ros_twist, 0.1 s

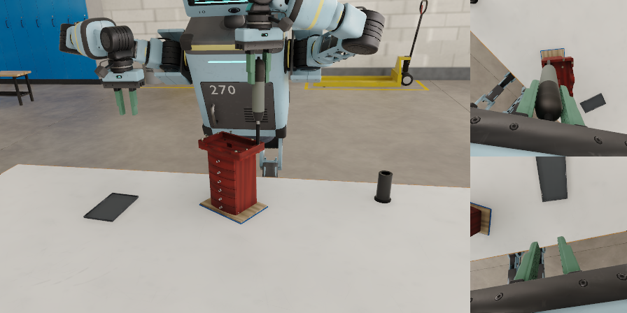R 420 -272 271, 0 1 -100, 1 -100 -1, 29. L 487 134 383, 3 -3 -100, 65 -76 4, 32. Base. Camera 1450 275 575, -90 -20 -38, -20 98 -4

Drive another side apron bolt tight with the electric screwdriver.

right_twist: {linear: {x: 0.000, y: 0.000, z: 0.000}, angular: {x: 0.00, y: 0.00, z: 0.00}}
right_gripper: {position: 0.029}
left_twist: {linear: {x: 0.000, y: 0.000, z: 0.000}, angular: {x: 0.00, y: 0.00, z: 0.00}}
left_gripper: {position: 0.022}
cmd_vel: {linear: {x: 0.000, y: 0.000}, angular: {z: 0.00}}
